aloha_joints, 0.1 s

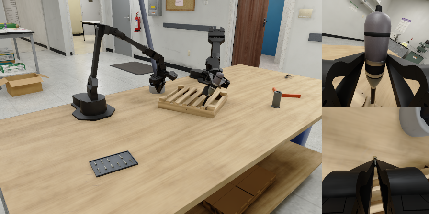R joints 78 13 108 8 56 57, 120 -80 51, -10 8 -99, -27 96 10, 2. L joints 49 33 91 -5 -33 27, 489 -40 172, 62 -79 -3, -72 -58 39, 35. Camera 1199 -961 512, -71 59 -37, 64 77 0
[0.856, 0.582, 1.585, -0.091, -0.570, 0.478, 0.53, 1.357, 0.225, 1.887, 0.141, 0.978, 0.999, 0.03]

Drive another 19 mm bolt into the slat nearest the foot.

[0.850, 0.576, 1.575, -0.108, -0.545, 0.514, 0.38, 1.294, 0.214, 1.867, 0.304, 0.951, 0.988, 0.00]
